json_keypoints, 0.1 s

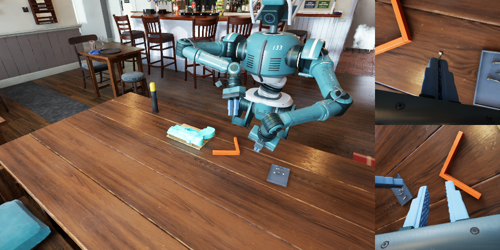R 406 -14 954, 45 26 -85, -27 -87 -40, 24. L 481 150 858, -37 -28 -89, -5 96 -28, 2. Base. Camera 1279 373 1443, -69 -52 -51, -59 80 -3
{"right": {"points": [352.1, -44.5, 1056.5, 412.1, 5.7, 962.9, 400.2, -33.1, 944.9]}, "left": {"points": [525.5, 183.0, 964.4, 480.9, 160.0, 854.8, 481.9, 139.2, 860.9]}, "base": [0.0, 0.0, 0.000]}

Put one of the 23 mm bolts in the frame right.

{"right": {"points": [349.2, -16.0, 1051.2, 413.9, 35.8, 961.5, 401.2, -1.9, 941.7]}, "left": {"points": [526.5, 166.5, 968.3, 473.2, 136.5, 864.6, 477.0, 117.6, 870.1]}, "base": [0.0, -0.1, 0.000]}
